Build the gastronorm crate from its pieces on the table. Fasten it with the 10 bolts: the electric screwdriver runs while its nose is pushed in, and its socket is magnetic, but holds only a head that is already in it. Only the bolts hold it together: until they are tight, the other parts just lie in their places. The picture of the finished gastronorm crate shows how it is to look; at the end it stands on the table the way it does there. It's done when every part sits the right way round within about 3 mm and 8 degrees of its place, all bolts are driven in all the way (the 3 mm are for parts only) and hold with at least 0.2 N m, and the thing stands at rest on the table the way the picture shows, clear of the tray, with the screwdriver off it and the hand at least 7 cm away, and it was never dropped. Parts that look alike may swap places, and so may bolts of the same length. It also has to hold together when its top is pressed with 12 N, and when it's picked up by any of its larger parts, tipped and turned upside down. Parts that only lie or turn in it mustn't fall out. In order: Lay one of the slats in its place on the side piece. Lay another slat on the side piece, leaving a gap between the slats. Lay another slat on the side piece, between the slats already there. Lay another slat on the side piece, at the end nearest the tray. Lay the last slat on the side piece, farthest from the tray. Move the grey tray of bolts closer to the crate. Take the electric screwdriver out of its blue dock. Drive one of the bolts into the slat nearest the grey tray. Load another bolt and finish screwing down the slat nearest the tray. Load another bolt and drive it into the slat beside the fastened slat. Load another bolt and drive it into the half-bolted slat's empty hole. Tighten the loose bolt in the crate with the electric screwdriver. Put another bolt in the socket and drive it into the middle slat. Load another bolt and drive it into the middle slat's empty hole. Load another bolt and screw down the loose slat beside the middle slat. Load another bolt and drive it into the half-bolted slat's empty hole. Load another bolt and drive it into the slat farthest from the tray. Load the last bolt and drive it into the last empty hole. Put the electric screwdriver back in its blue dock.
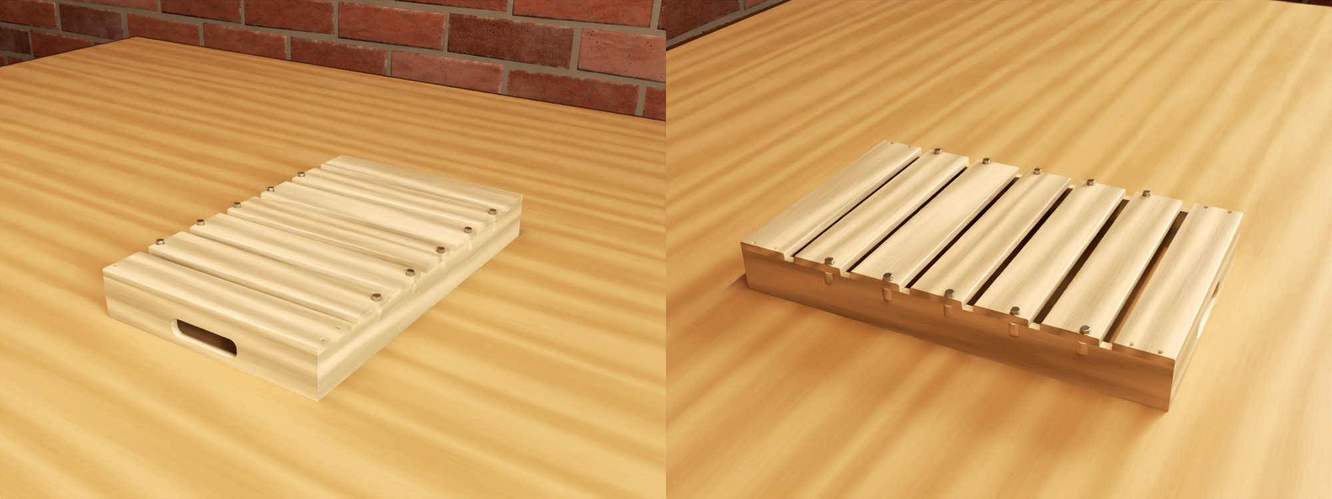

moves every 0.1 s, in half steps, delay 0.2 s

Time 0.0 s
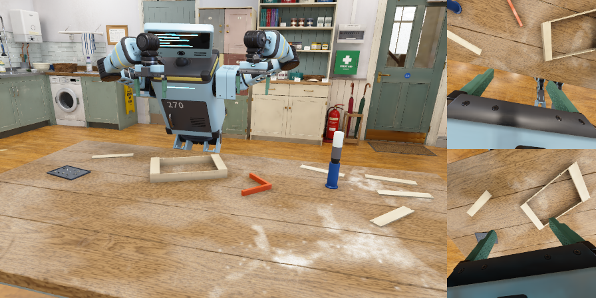C518 R423549566500600500597500477110e365524608 L530544568500600500403499523110e577507628

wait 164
R504500502501502498500
R508502502501504494500
R512502504502506492500e495500502
R515502505504510488500
R521502508505514485500e489498504
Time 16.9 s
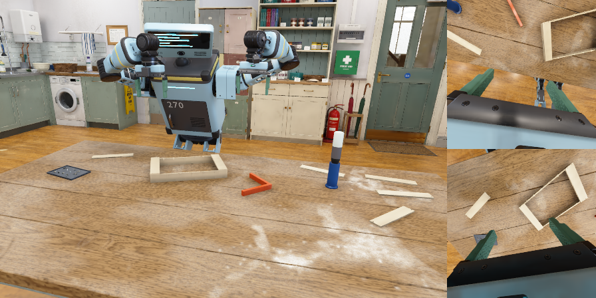C518 R424550566503600501597497475110e365524608 L530544568500600500403499523110e577507628

R526504511507516481500e488496505
R530500511508518479500
R533498515512522477500e487502504
R538492517514526473500e481494506
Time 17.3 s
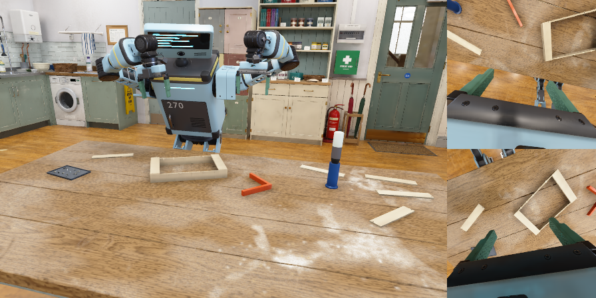C518 R429551568515599504593488464110e363523609 L530544568500600501403499523110e577507628

R541494521517530471500e479498505
R544490520523534469500e479502505
R545482521528536467500e478504507
R547474522533538465500e478502509
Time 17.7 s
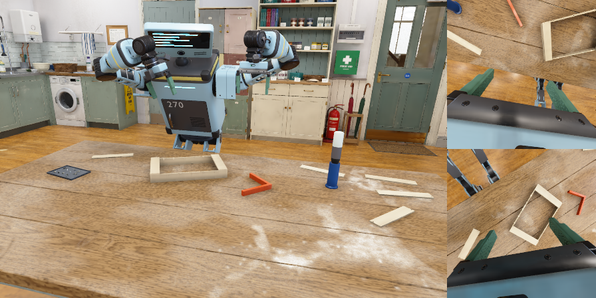C518 R437549572536593510579475444110e360523610 L530544568500600500403499523110e577507628

R545468523540542464500e475504510
R544458520545546464500e474502511
R540454514552548464500e474502511
R538446510559548463500e472502511
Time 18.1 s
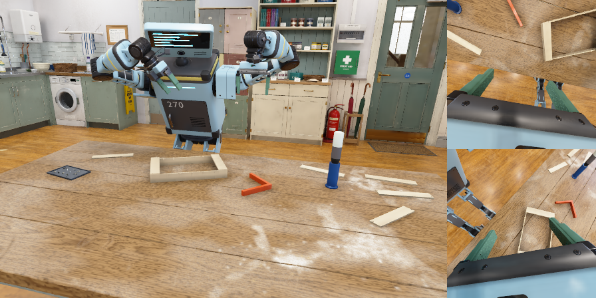C518 R447543577562576518551478417110e355524612 L530544568500600500403499523110e577507628

R532438503565550461500e471502512 Le502496501
R524436492571550462500e470504514
R514440480580550462500e471508512
R506430471584550462500 Le499498502
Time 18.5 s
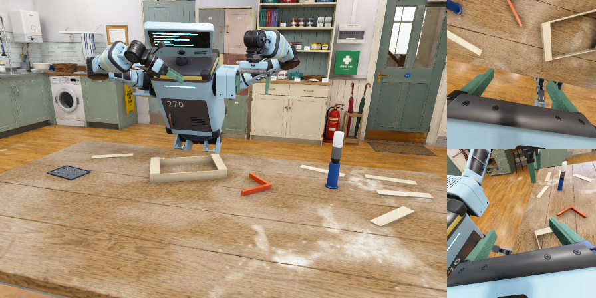C518 R455531579587546518514512402110e349523614 L530544568500600501403499523110e577506628

R496440460591548461500e471506517
R484446447597546459500
R472450436600546459500
R460470428602544458500e469502520
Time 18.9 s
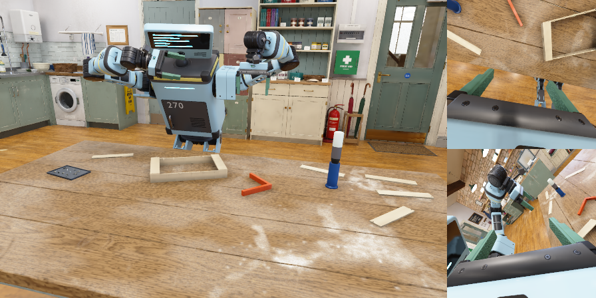C518 R456516571599512501493571430110e343525617 L530544568500600500403499523110e577507628

R449484420606544455500
R439500417606544455500
R427520418605544452500
R420538424604546450500
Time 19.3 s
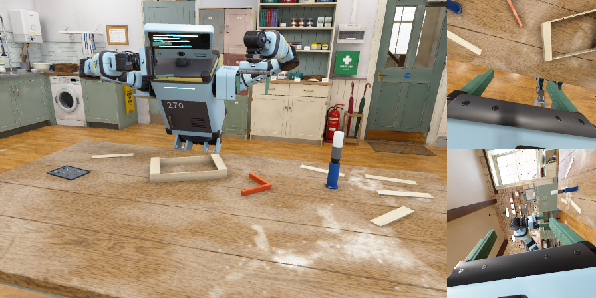C518 R446510555594491468510599502110e337525622 L530544568500600500403499523110e577507628

R415558430602546449500
R409574440600548448500
R406592455599550447500e475502523
R406604473595550450500
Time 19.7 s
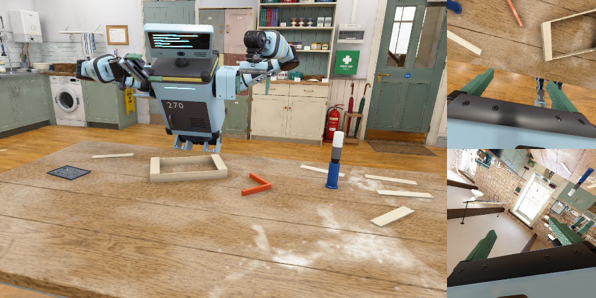C518 R428520539574498433554561558110e331527626 L530544568500600500403499523110e577507628

R409608490592552452500
R411618508589556453500e479504523
R415618526584558458500
R418612542579558464500e480502521
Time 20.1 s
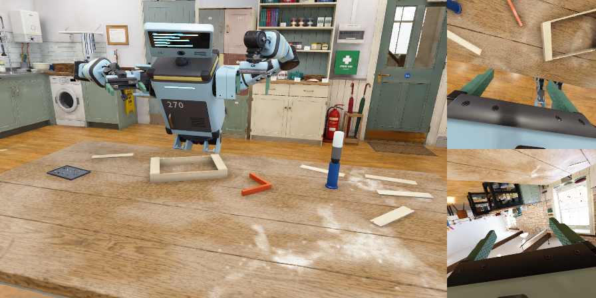C518 R408543534549530418587490548110e325528631 L530544568500600500403499523110e577507628

R425604556573558467500
R430600568570558473500e485500521
R435596575567556478500
R441574580560556483500
